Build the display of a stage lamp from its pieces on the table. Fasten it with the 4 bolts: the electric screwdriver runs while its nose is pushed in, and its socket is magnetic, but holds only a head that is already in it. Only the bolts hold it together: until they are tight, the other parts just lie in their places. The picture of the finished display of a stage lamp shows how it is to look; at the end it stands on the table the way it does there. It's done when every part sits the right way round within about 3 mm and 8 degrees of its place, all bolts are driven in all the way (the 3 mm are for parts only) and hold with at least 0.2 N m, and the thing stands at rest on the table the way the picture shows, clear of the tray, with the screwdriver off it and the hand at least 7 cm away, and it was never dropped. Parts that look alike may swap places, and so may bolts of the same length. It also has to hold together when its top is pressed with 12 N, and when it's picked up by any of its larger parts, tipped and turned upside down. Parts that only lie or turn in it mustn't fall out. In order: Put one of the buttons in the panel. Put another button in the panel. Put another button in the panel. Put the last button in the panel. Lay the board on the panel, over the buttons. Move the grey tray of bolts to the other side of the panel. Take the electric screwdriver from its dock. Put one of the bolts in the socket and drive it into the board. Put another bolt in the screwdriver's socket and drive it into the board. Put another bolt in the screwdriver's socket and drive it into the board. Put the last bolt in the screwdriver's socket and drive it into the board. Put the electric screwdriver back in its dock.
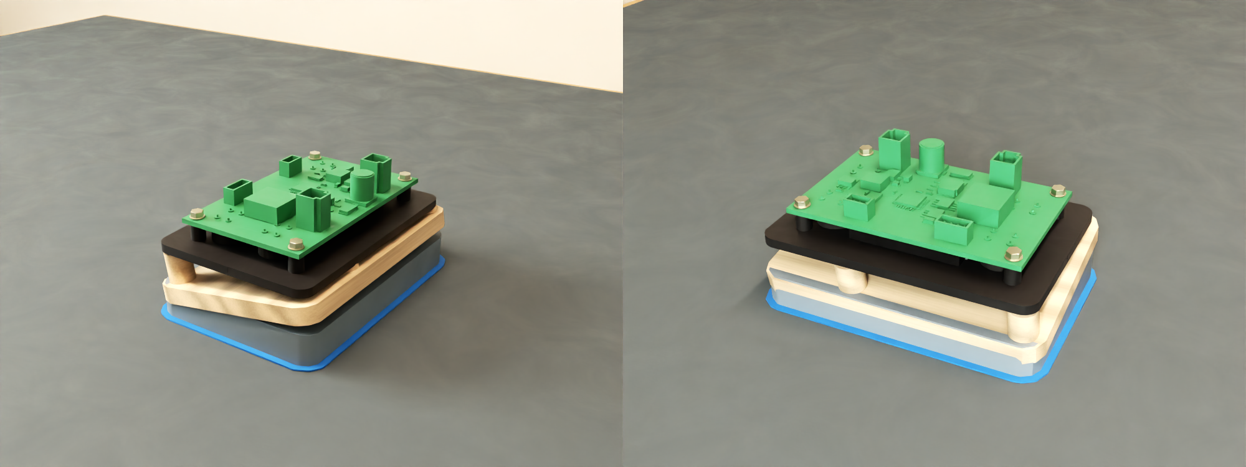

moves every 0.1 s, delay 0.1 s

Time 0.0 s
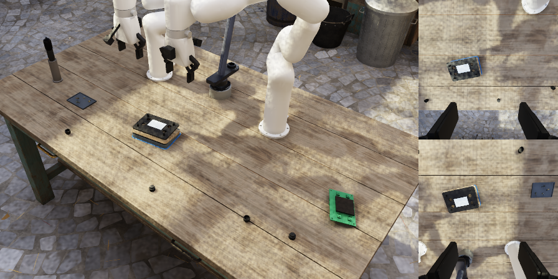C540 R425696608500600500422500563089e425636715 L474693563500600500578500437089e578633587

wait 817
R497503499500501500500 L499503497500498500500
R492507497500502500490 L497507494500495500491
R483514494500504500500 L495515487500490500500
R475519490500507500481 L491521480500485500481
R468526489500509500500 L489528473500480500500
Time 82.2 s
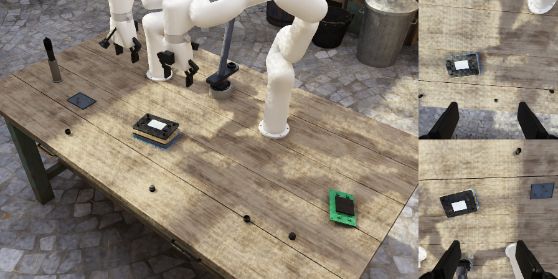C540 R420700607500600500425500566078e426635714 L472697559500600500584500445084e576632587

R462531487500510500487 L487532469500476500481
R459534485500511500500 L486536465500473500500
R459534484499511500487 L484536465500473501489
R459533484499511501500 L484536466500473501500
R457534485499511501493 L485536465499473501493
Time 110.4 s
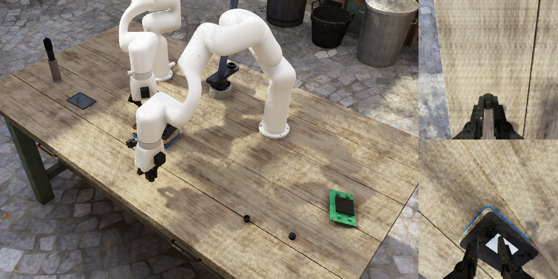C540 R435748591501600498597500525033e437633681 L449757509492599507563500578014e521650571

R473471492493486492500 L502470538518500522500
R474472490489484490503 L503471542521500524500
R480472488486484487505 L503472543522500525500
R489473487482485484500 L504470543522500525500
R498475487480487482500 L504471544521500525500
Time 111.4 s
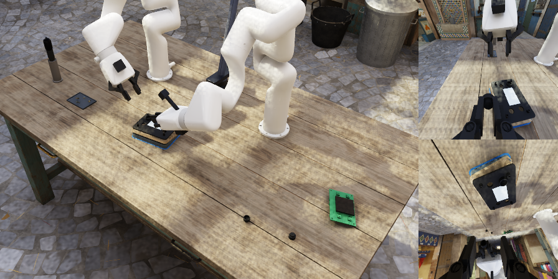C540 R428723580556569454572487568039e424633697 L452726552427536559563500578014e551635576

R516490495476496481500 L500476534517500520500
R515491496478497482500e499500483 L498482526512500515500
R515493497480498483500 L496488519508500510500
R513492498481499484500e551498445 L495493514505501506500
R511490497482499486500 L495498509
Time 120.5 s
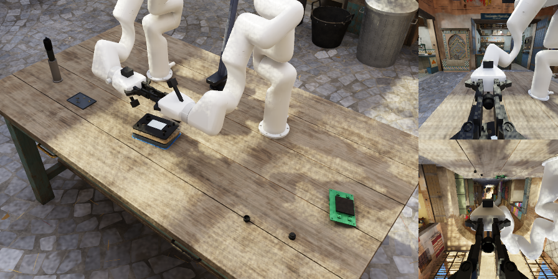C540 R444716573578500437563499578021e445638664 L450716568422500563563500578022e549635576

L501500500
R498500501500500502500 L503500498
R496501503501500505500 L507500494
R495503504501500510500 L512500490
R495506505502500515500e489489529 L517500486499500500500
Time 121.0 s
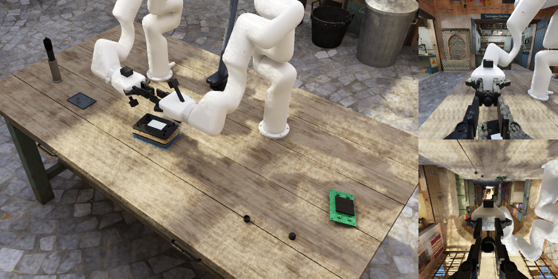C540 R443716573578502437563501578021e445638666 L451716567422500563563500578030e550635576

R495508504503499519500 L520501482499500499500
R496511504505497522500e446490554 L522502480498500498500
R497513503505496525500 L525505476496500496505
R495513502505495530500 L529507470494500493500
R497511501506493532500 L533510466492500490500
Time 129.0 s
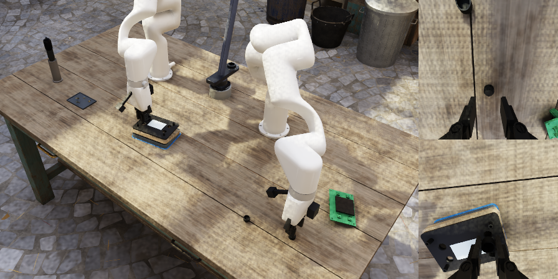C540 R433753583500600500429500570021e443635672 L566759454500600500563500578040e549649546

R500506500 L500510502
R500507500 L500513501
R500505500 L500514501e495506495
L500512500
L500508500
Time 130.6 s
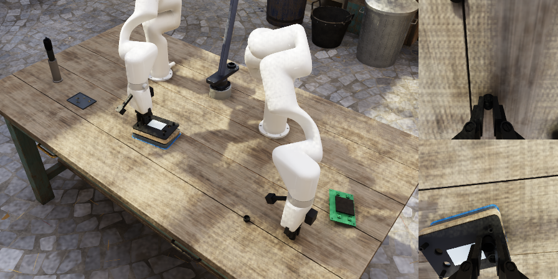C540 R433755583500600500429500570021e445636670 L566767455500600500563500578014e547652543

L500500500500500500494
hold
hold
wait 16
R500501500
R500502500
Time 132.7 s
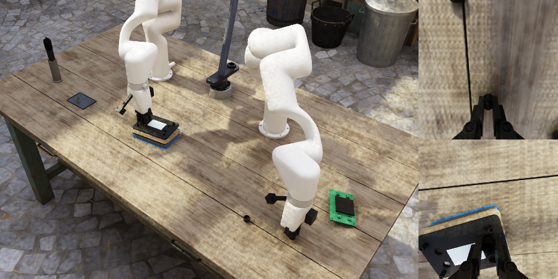C540 R433755583500600500429500570021e445636670 L566767455500600500563500578014e547652543

R500503500
R500503500
R500503500
R500503500
R500502500
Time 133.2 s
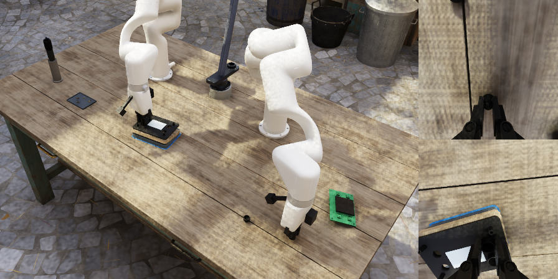C540 R433757583500600500429500570021e445636669 L566767455500600500563500578014e547652543

R500502500
R500502500
R500503501
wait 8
R500502501
hold
hold
hold
hold
hold
Re479499500
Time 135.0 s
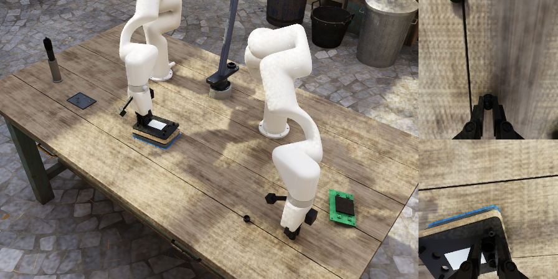C540 R433757583500600500429500570021e445637669 L566767455500600500563500578014e547652543

hold
L500500500
hold
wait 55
R500502501500500500515
R500502501500500500509
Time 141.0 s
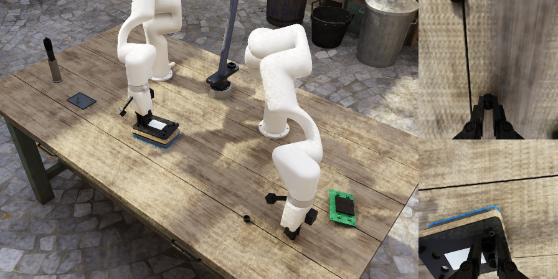C540 R433757583500600499429500570021e440636669 L566767455500600500563500578014e547652543

hold
hold
R500497499 L500498500
R500494499 L500494500
R500488499 L499488501
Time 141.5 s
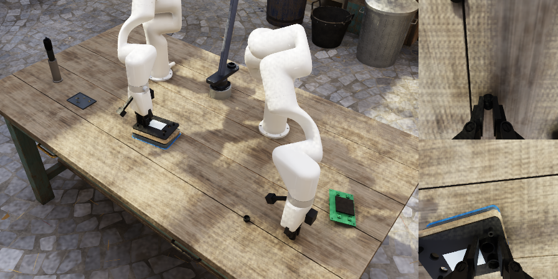C540 R433758584500600500429500570030e440636669 L566767455500600500563500578014e547651543

R500482500 L496483504501500501500
R498476498499502498500 L490478510503500503500
R497474496497505495500 L482476517505500506500
R494473491494510491505 L474476526507500508500
R492475487492514487500 L467479534509500510500
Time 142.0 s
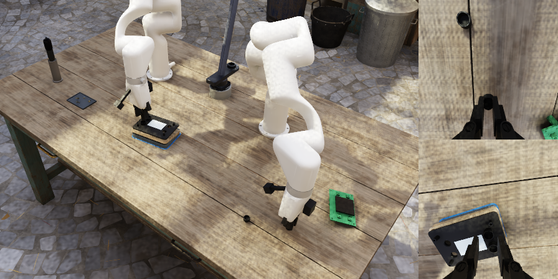C540 R432748583503600497431504573030e438634675 L562757459495600503563501578014e549646549

R489478485491518483504 L463480538510501511500
R488480483490520480500 L462481539511500512500
R489481482490520478500 L462481538511500513500
R490480484491520476500 L462481538511500513500
R493477487493519475503 L461480539511500513500
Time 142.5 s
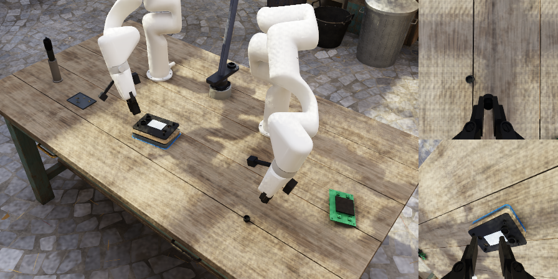C540 R427736574529593477463533587034e435633680 L543747477476595519563500578014e554639560

R496474489494518474500 L461481539510500512500
R500472492495517474504 L462482538510501512500
R502471495496517472500 L461480538511501513500
R505470498497515471500 L462480538511500512500
R508473501498513470500 L462480538510500512500
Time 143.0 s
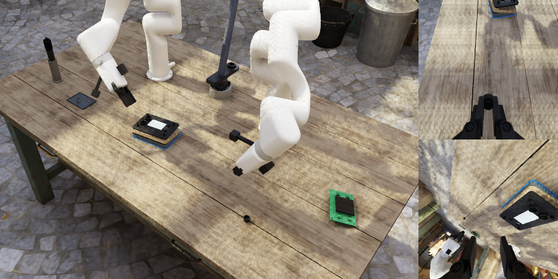C540 R426722569556569454513547587038e433633682 L522737497456583535563500578014e559635569

R510475504499511469500 L461480539510500513500
R513477507500510469500 L463480538511500513500
R516478510501508469504 L463481538511500512500
R518479512501506469500 L464481537510500512500
R518482513501504470500 L464481537510500512500
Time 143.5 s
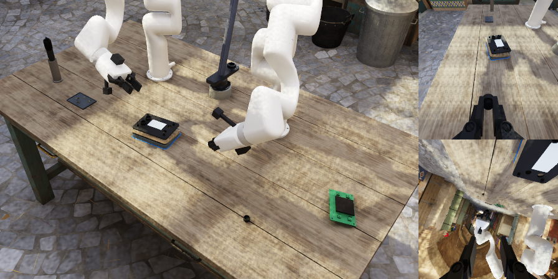C540 R432709572573533440552529580038e432632686 L502726517440564549563500578014e562633576

R516485512501503473497 L463480538510500512500
R513488510501501479500 L462480537510499512500
R509492507501500485500 L462480538510499513500
R505496504500500491500 L463481538510500513500
R502499502 L463480537510500513500
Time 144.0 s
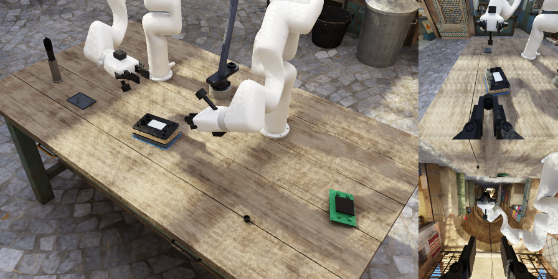C540 R439701577577502437563503577040e431632688 L482716537429540558563500578014e564632582

R501500501 L463480537510499512500
R501500501500499500500 L464481537510499512500
L464481537510500512500
R500500500 L465483535509500511500
L469487531507499509500
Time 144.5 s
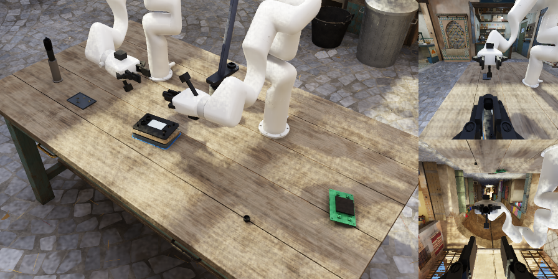C540 R439701577578500437563500578040e431632687 L463705556423513563564500577014e562632583

L474491527506499506500
L481494518504499504500
L489497510
L494500505
hold
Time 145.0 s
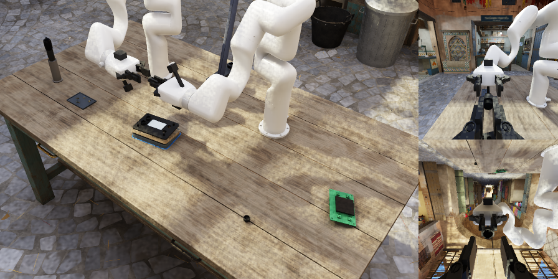C540 R439701577578500437563500578040e431632687 L451700568422500563563500578014e559632583

hold
hold
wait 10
R501500499
R503500497
R506500495
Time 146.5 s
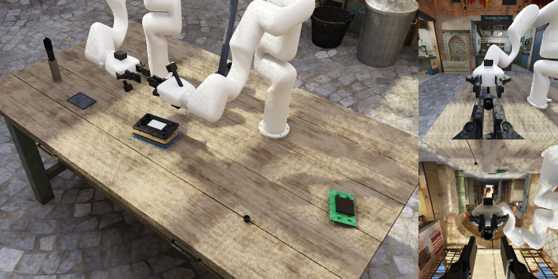C540 R439701577578500437563500578040e431632687 L450701568422500563563500578014e559632584

R508500493
R509500493
R509500493
R506500494
R504500496
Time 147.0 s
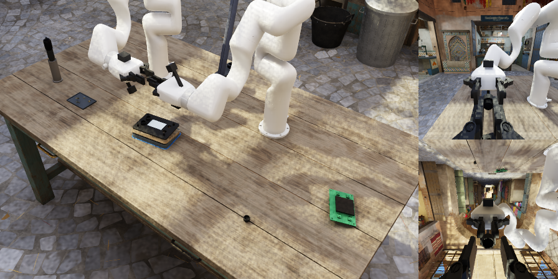C540 R444701574578500437563500578040e432632686 L450701568422500563563500578014e559632584

R502500499
R502500500
hold
R500500500500500500470
hold
hold
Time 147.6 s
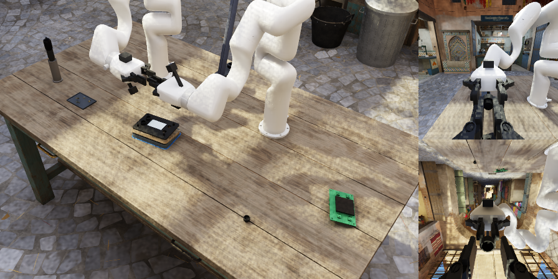C540 R444701573578500437563500578040e432632685 L450701568422500563563500578014e559632584

hold
hold
hold
hold
hold
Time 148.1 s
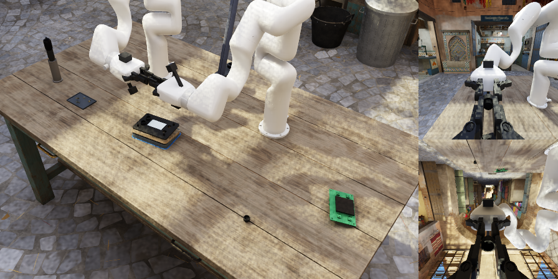C540 R444701573578500437563501578021e432632685 L450701568422500563563500578014e559632584

hold
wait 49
L500500500500500500516
hold
hold
hold
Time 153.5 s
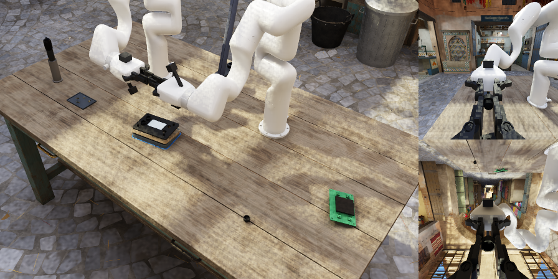C540 R444701573578500437563501578021e432632685 L450701568422500563563500578019e559632584

hold
hold
R500501500 L501500499
R499502501500500501500 L504499497
R499504503501500505500 L508499493
R499508504501500510500 L513500488
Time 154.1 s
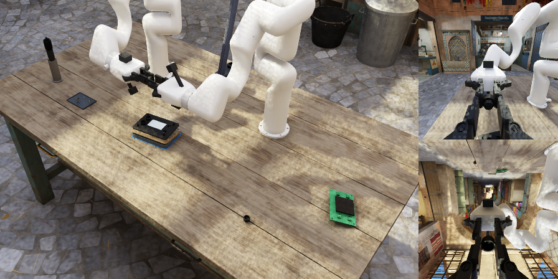C540 R444701573578500437563501578021e432632685 L451701568422500563563500578030e560632584

R502513504501499516500 L519502483499500499500
R506519504502498523500 L525505476496500498500
R508523503503497528500 L527509472493500496505
R509526503504495531500 L529515466490500493500
R510526502504493531500 L529519463486501491504
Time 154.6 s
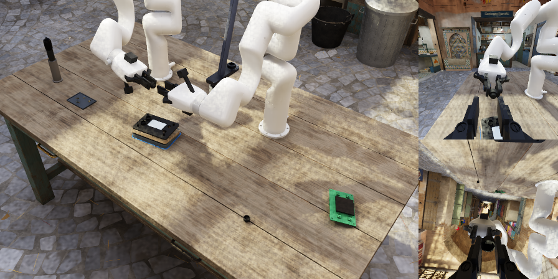C540 R446709575575526440557519580021e433632692 L461703558422505562562502578030e562632583

R510524501504492530500 L530522461484502489500
R511526502505491531500 L531525459482502487500
R510526503506489530500 L531525459482503487500
R511526503507487529500 L531525457481503487503
R509526503508487528500 L531525458482503487500
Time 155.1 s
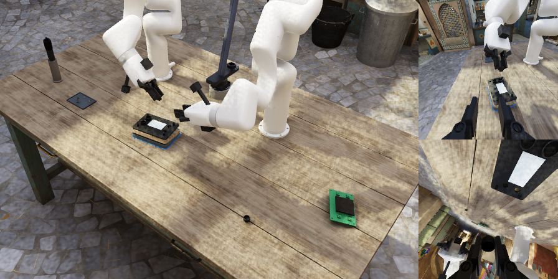C540 R451723577558567454527537589021e436632694 L478714538428537558566511575034e563632581

R510526503508486527500 L531525458482504487504
R510526503509485526500 L532526458482504486500
R510526504511484524500 L531525459482504486500
R509524504512483523500 L531525459483505486500
R508525504512484521500 L531524458483505486500
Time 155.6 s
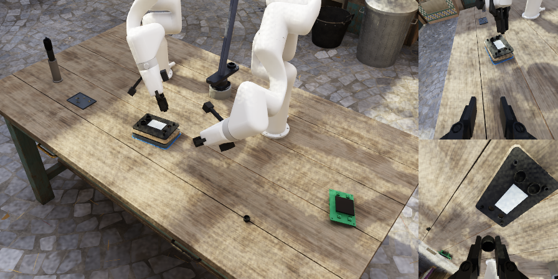C540 R456736578527594478486526595021e439632685 L495727516444569545573517566038e561633577

R507525503511486518500 L532525457483505486500
R505524502509489514500 L531524457483506486504
R502521501506493508500 L530524458484506485500e487505488
R503518501504496504500 L531523457484506485500
R501512500 L531524458484506484497
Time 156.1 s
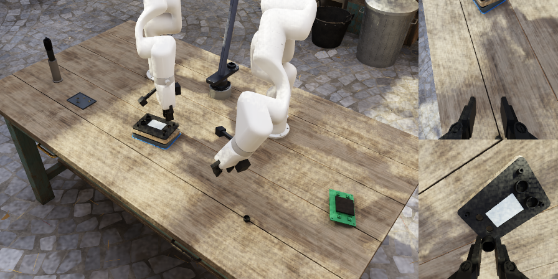C540 R459749579502600498460502592021e441636671 L512740494468591526583514553043e556635570

R501507500 L531524459485506484500
R500503500 L526524464487506486500
R499502501 L523524468488505488500
L517524476491503491500
L510519485494502494500
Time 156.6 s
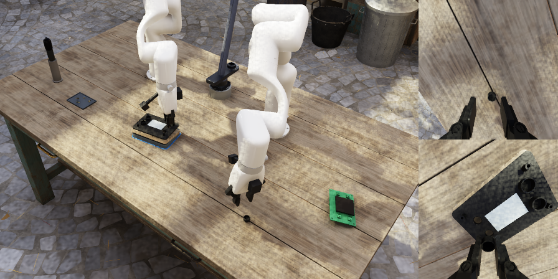C540 R460753579500600500459500591021e442637668 L528752474494600505591503542040e549640562

L504514493
L501509498
L499505500
hold
hold
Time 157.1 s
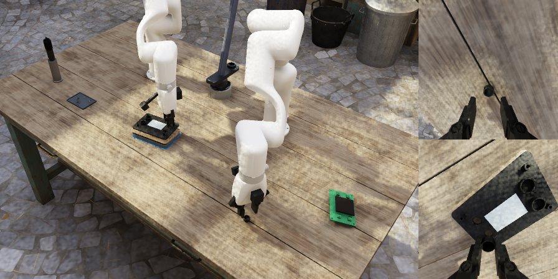C540 R459753580501600500459501591021e442636668 L531759470500600500592500540040e546642558

hold
hold
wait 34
R500501500 L500503501
R500503500 L500506501
R500506500 L501511502
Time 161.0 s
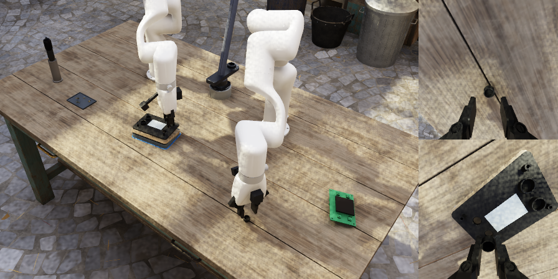C540 R459753579501600500459501591021e442637668 L530760470500600500592500540040e546642558

R500507501e505501497 L501513501e493505496
R500506501 L500514501
R500504500 L499513501
L500510500
L500507501
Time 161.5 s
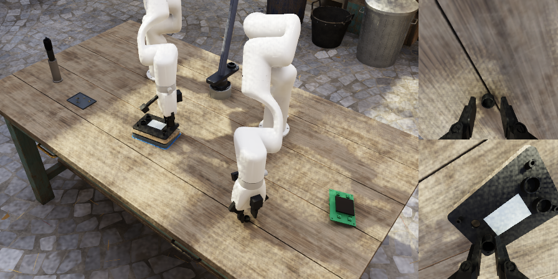C540 R459756580501600500459500591021e443637667 L531766471500600500592500540040e543644556

L500503500
hold
hold
L500499499500500500471
hold
hold
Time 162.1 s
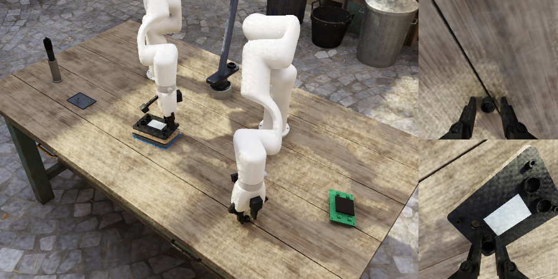C540 R459756580501600500459500591021e443637667 L531768471500600500592500540040e542645555

hold
hold
hold
hold
hold
